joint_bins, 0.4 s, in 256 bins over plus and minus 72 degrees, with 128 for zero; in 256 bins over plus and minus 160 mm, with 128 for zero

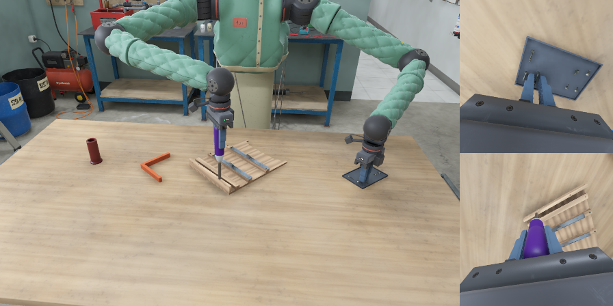R joints 84 30 -93 94 -97 85 -56, 814 -54 189, 1 -2 -100, -86 -51 0, 33. L joints 48 62 -64 98 69 -81 78, 728 471 21, -1 0 -100, -71 71 1, 11. Torso joints 718. Base. Camera 1798 81 760, -85 -9 -53, -10 99 0

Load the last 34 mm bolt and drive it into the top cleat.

128 128 128 128 128 128 128 0 127 128 128 127 128 129 128 25 128 128 128 128
